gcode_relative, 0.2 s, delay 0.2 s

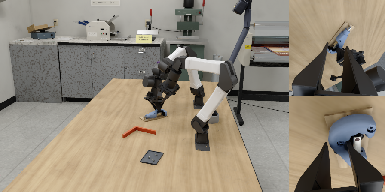R 321 -54 39, 16 9 -98, -66 75 -4, 33. L 287 197 182, 32 -40 -86, 81 -36 47, 30. Camera 153 1757 693, 13 -95 -30, -99 -14 0

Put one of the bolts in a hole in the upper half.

T1 G91 G1 X0.2 Y-0.8 Z17.8 A0.3 B-0.5 C1.1 S33.4
T2 G91 G1 X17.3 Y36.0 Z-16.3 A-0.7 B4.5 C7.0 S22.8
